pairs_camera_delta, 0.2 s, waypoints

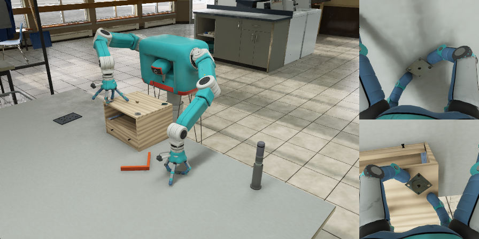R -379 -101 1691, 0 91 42, 13 -42 90, 40, tips 0 -26 111, 96 0 108, 0 27 111, -97 0 108. L -10 247 1415, 0 90 43, -95 -13 28, 36, tips 0 25 111, 96 0 108, 0 -25 111, -96 0 108. Base. Camera 1588, 0 -90 -43

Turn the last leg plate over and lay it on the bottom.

R: position x=+0 y=+1 z=+0 rotation rx=-0.3 ry=+0.1 rz=-0.2 grip=-1 index index_x=+0 index_y=+0 index_z=+0 middle middle_x=+0 middle_y=+0 middle_z=+0 ring ring_x=+0 ring_y=+0 ring_z=+0 | L: position x=+0 y=+1 z=+0 grip=-12 thumb thumb_x=+0 thumb_y=-7 thumb_z=+0 index index_x=+0 index_y=+0 index_z=+0 middle middle_x=+0 middle_y=+5 middle_z=+0 ring ring_x=+1 ring_y=+0 ring_z=+1 | base forward=+0 left=+0 turn_left=+0.0
